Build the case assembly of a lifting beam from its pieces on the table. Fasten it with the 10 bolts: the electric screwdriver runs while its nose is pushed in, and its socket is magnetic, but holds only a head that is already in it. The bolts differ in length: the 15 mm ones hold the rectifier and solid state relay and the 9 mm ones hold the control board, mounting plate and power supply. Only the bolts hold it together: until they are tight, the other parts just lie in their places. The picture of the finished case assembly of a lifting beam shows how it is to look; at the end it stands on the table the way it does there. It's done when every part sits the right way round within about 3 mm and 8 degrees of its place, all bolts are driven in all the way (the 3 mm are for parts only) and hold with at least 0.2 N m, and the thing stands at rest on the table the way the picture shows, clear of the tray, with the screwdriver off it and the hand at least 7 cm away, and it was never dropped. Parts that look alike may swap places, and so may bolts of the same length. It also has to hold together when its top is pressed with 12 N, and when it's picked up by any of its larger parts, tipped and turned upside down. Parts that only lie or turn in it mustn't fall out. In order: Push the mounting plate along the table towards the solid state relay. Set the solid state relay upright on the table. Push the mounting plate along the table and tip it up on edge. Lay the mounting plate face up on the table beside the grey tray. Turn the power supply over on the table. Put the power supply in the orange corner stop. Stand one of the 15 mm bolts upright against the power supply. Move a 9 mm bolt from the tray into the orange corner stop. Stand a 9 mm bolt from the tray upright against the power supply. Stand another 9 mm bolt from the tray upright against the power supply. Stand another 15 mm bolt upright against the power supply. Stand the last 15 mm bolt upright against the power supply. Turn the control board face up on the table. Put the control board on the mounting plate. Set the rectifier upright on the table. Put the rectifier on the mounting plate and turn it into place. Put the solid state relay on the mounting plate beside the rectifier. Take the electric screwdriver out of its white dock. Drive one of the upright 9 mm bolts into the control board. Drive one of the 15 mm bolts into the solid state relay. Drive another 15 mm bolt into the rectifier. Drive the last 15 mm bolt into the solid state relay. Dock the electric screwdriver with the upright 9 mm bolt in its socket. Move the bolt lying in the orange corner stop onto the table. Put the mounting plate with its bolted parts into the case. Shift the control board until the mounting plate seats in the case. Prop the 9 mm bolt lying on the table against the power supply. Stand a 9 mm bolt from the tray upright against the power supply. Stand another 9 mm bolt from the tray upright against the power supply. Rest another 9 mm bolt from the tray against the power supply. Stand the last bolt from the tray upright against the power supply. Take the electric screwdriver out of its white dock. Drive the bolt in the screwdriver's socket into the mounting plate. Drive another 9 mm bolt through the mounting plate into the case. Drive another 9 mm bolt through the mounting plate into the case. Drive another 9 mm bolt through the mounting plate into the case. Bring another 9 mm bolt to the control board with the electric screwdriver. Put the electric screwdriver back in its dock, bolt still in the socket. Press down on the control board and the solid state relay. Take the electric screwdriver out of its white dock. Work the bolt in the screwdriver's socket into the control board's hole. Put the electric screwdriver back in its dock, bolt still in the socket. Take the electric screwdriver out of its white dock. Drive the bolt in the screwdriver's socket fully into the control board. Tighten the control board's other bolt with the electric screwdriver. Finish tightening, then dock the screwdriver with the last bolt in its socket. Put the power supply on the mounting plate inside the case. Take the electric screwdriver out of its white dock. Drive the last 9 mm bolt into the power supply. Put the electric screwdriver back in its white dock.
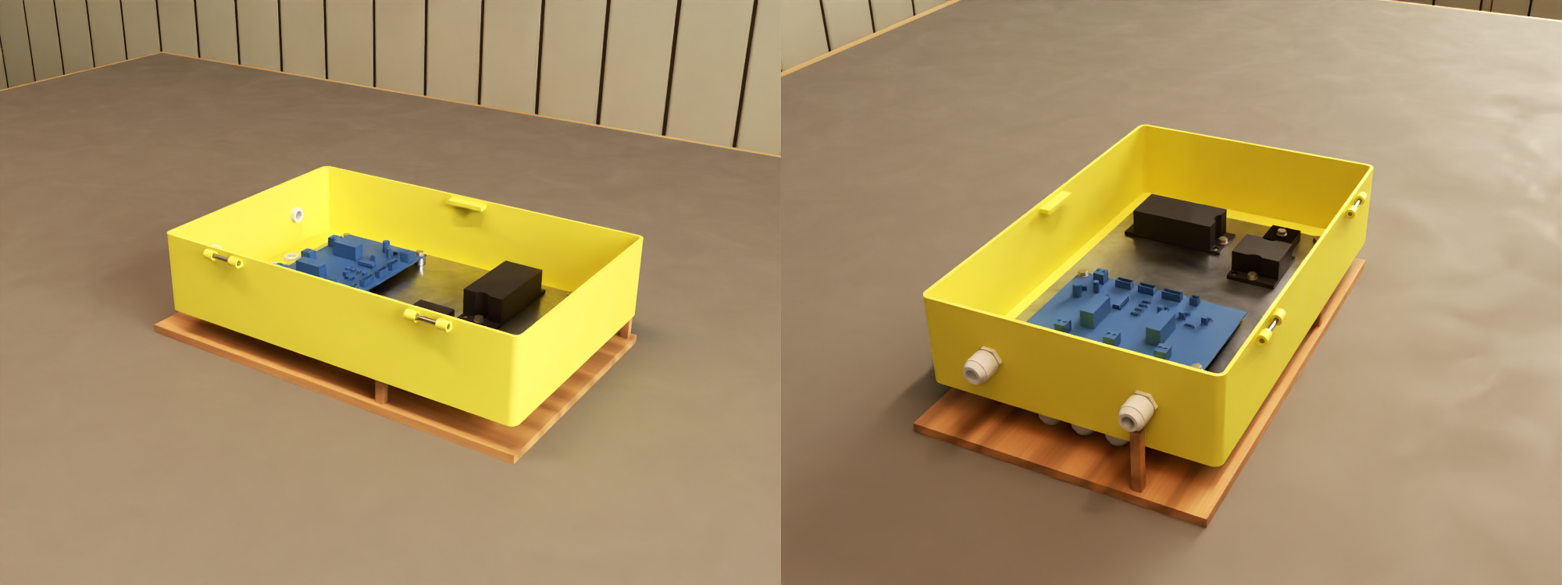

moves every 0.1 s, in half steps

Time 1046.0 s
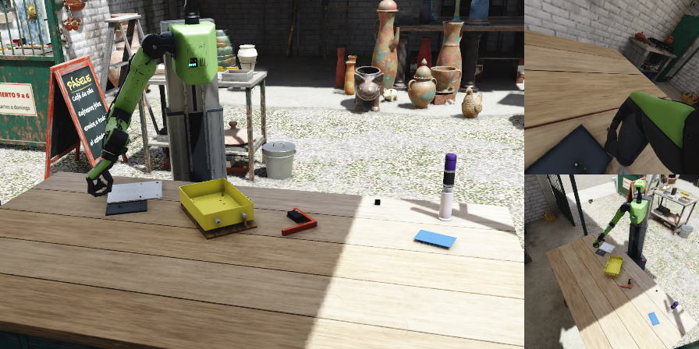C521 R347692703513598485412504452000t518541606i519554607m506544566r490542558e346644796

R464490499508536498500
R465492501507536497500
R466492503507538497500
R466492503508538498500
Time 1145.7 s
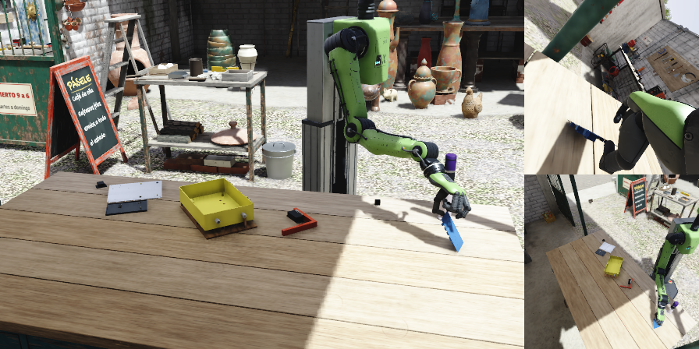C521 R637681618483593467568486428022t517521606i516573608m506543574r490540566e585637709

R524502486517500512500
R522502490516498510500
R520502491515498508500
R518504491515498508500
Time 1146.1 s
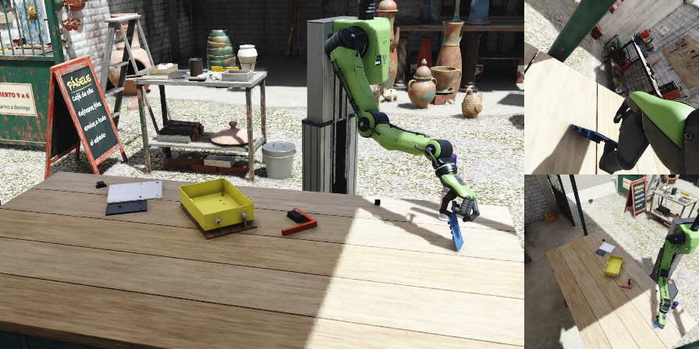C521 R642682616476594477569500427022t517521606i516573608m506543574r490540566e594629703

R515502490512498507500
R512502492509498505500
R509504496506500504500
R508502498505500502500
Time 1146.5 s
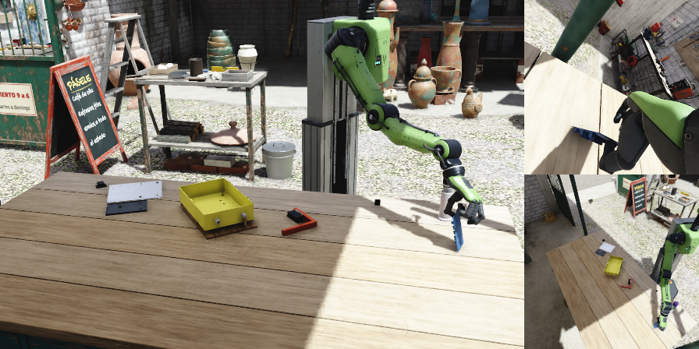C521 R644683614472595484569508428022t517521606i516573608m506543574r490540566e601622698

R506500499504500503500
R504500500503498501500
hold
hold
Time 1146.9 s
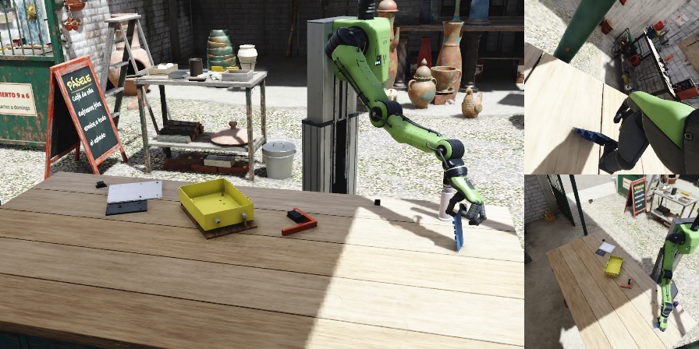C521 R645683614471595486570510429022t517521606i516573608m506543574r490540566e603619697

R500498500500500500500
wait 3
Rt500499502i500501502m500500501
Rt501494510i500508511m499501514
Rt503483516i503521516m499512534
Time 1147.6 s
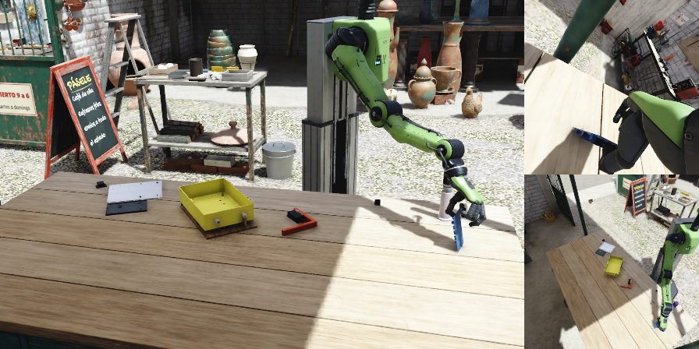C521 R645683614471595486570511429029t517518613i516579616m505543583r490540566e603619697

Rt500473514i503528512m499542546
Rt498475507i505522504m501555534
Ri503508500m501548515
Rt498494500i504503500m501526502
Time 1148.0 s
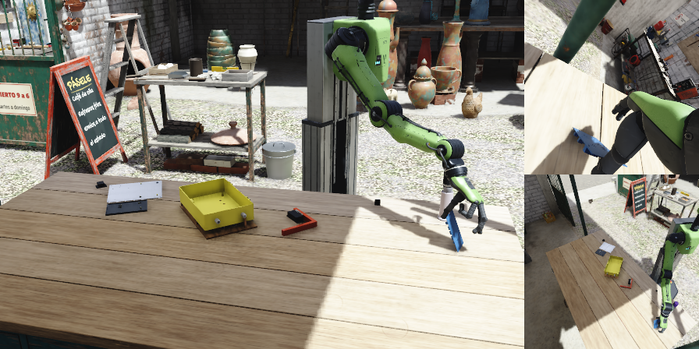C521 R645683614471595486570511429096t516490624i521604624m506600625r490540566e603619697

Rt499497499m501511500
hold
hold
R508494494499500498500
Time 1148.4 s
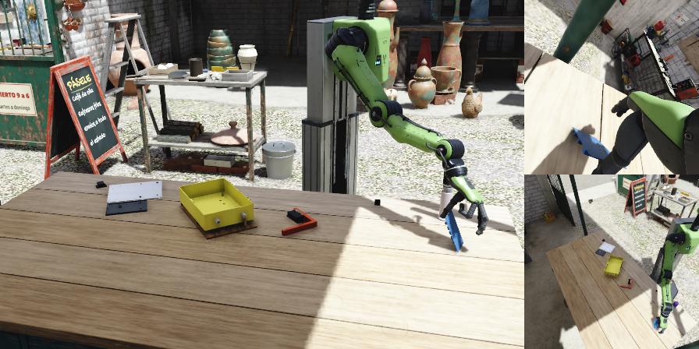C521 R645683614471595486570511429096t515488623i523606624m507606625r490540566e603619697

R529484482497498495500
R542476476493496490500
R534484479489496490500
R520496486488496493500
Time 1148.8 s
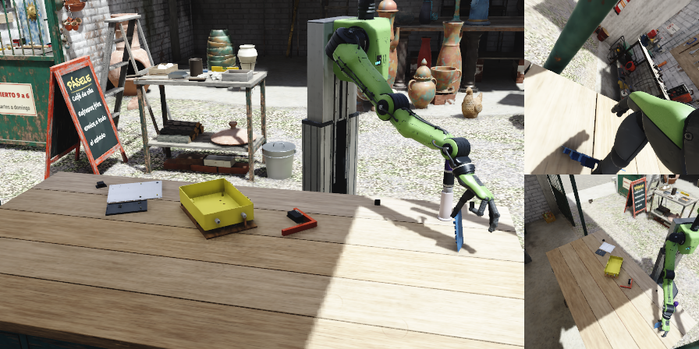C521 R652680610477595480572503430096t515488623i523606624m507606625r490540566e607613694

R511498490489498492500
R506500495t500510502i500493501m500495500
R497502504504500503500
R491500509510502506500t500514501i500488500m500489500
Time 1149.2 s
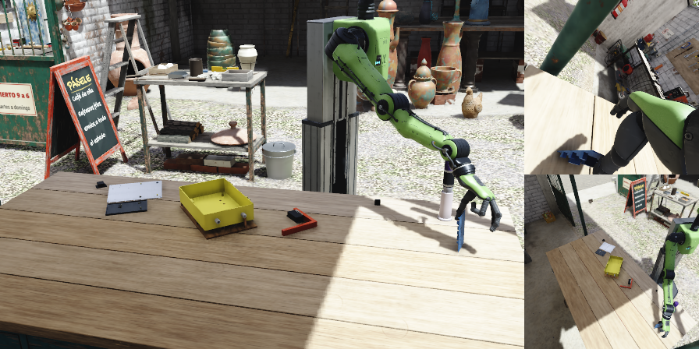C521 R653680609478595479572501431089t515496624i523599625m507602625r490540566e607613695

R486498513513502509500t500513500i500488500m500488500
R484498514512502507500t500511500i500488500m500488500
R484500514508502507500t500513500i500487500m500488500
R487502515504502505500t500512500i500488500m500488500
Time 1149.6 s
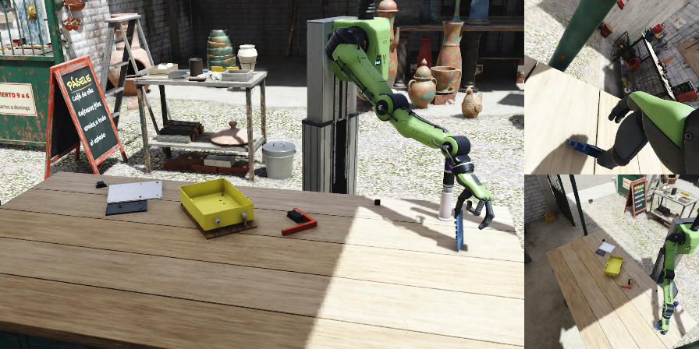C521 R649680613473595486571510430057t515512624i523582625m507586625r490540566e607613694

R488500512t500513500i500488500m500488500
R492500511t500510500i500488500m500488500
R493500508501500502500t500509500i500488500m500488500
R494500507t500509500i500488500m500488500
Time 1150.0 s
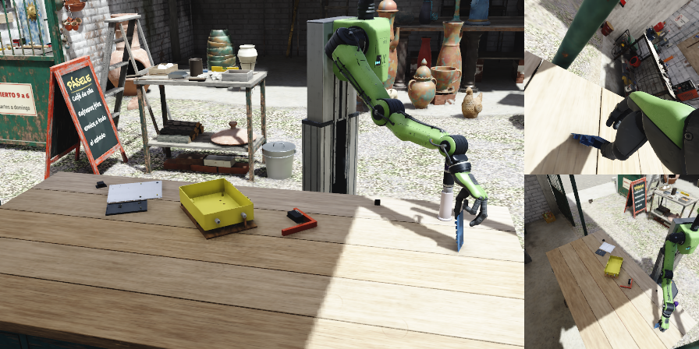C521 R648680614472595486570511430029t515525625i523567625m507570625r490540566e604618697

R495500504t500510500i500495500m500488500
R495502504t500511500i500495500m500488500
R497498504t500504500i500495500m500494500
R497498504500500500500t500504500i500495500m500496500
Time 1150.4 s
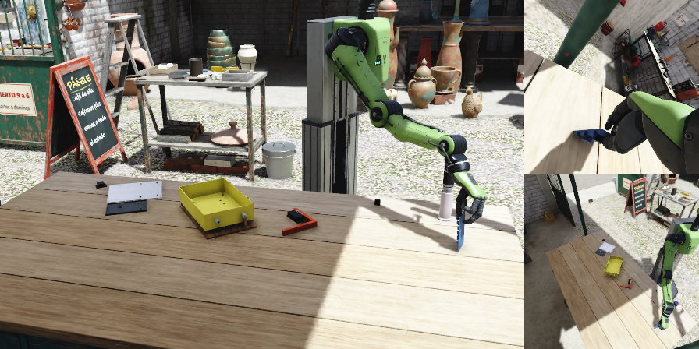C521 R647680615471595486570511429010t515534625i523559626m507558626r490540566e603620698

Rt500506498i500496499m500496499
R500500500t501516494i499493497m499492496r500500497
Rt499500500i500499500m499500500r500500501
Rt499495502i500502501m500502501r500500501
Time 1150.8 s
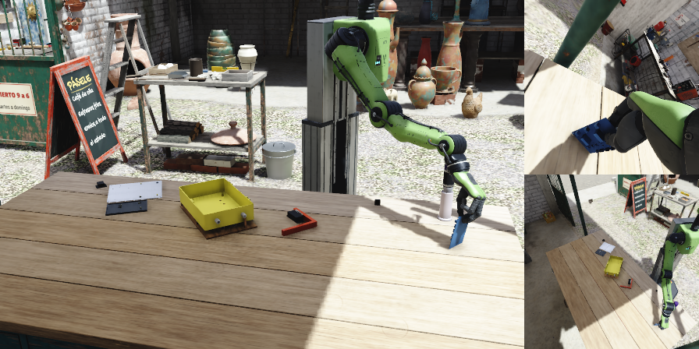C521 R647680615471595486570511429001t515540623i523556625m506555625r490540565e603620698

Rt500499500i500499500m500499500r500500501
Rt501510497i499495498m500494498r500500497
Rt502514495i499493498m500492497
Ri499495498r500500497
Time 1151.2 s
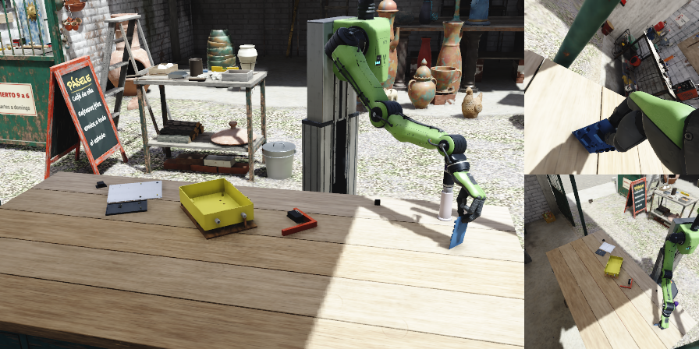C521 R647680615471595486570511429000t515542623i523555625m506553624r490540563e603620698

Ri499495498r500500497
Ri499495498r500500497
Rr500500497
Rt501510496r500501497
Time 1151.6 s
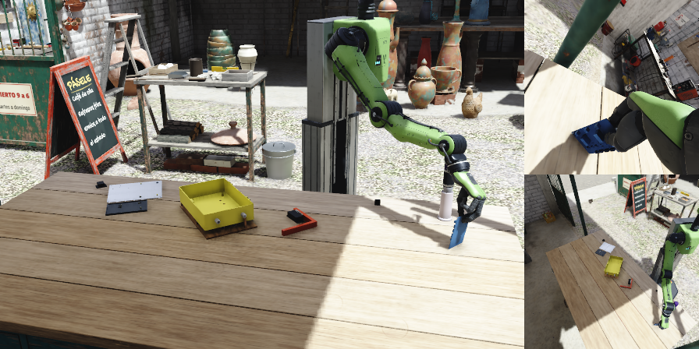C521 R647680615471595486570511429000t516542623i523554624m507553624r490540559e603620698

hold
Rr500501498
R499500498t501509497r500501498
hold
Rr500501499
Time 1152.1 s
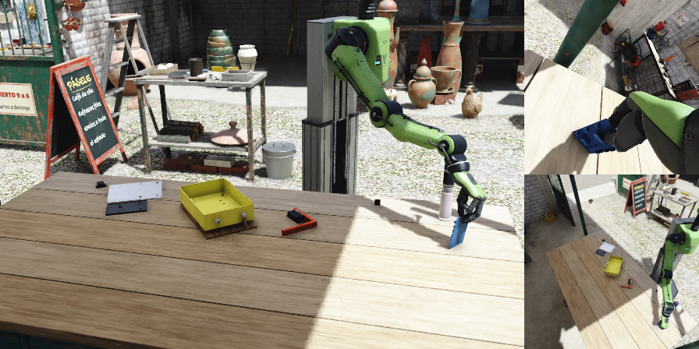C521 R647680615471595486570511429000t516542623i523554624m507553624r490543556e603620697

hold
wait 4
R500496500
R500494500
R500490500
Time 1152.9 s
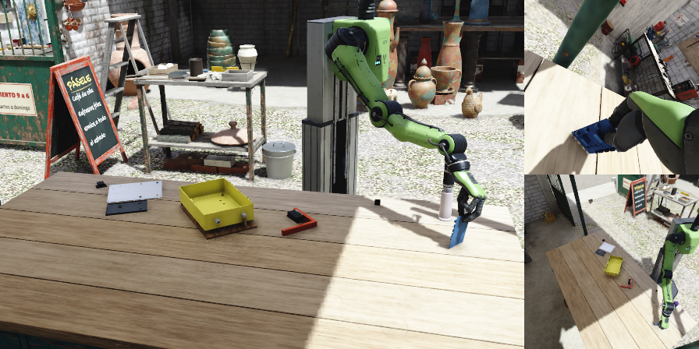C521 R647679615471595486570511429000t516542623i523554624m507553624r490543556e603620697

R501486502
R501480502500500500500
R499476503t500509497
R500474500
